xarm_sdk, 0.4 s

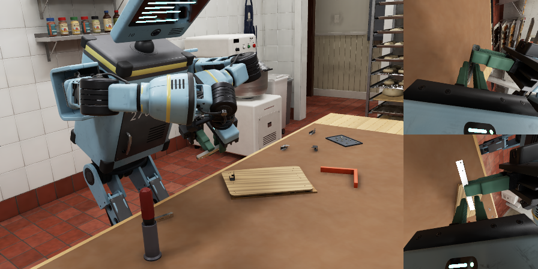R 507 -85 992, -43 44 -78, -80 20 56, 18. L 484 -108 983, 80 -20 -56, 44 -44 79, 13. Base. Camera 1190 -922 1352, -64 71 -29, 75 65 -6
right.set_servo_cartesian([506.6, -85.5, 992.2, 144.5, 15.5, -114.9])
right.set_gripper_position(139)
left.set_servo_cartesian([484.4, -107.5, 983.2, 125.4, -15.3, 65.2])
left.set_gripper_position(99)
base.move(0.0, 0.0, 0.0)

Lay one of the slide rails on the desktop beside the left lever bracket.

right.set_servo_cartesian([510.1, -89.1, 998.6, 144.5, 15.5, -114.9])
left.set_servo_cartesian([484.4, -107.9, 983.4, 125.3, -15.3, 65.3])
left.set_gripper_position(0)
base.move(-0.1, 0.1, 0.0)
